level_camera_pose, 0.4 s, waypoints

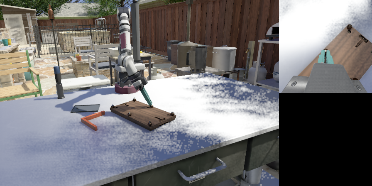R 42 390 1026, 46 89 -3, -15 4 -99, 6. Camera 444, -1 31 95, 100 3 0
R510598507546589497485504401006

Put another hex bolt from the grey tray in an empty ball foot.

R510598507546589497485504401021
